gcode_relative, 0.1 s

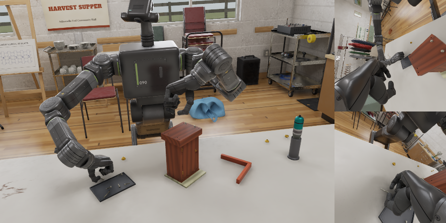R 445 -247 9, -6 4 -100, -78 62 7, 4, tips 18 33 107, 18 61 108, 7 44 74, -10 40 66, -21 39 59. L 561 39 301, 39 -33 -86, 65 76 -1, 3, tips 18 -34 106, 18 -60 108, 6 -44 74, -10 -40 66, -22 -39 60. Base. Camera 1331 -71 654, -91 10 -40, 13 99 -5

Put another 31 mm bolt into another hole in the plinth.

T1 G91 G1 X-0.7 Y-0.5 Z-2.8 A0.0 B0.0 C0.0 S3.8
T2 G91 G1 X0.0 Y0.0 Z0.0 A0.0 B0.0 C0.0 S2.1
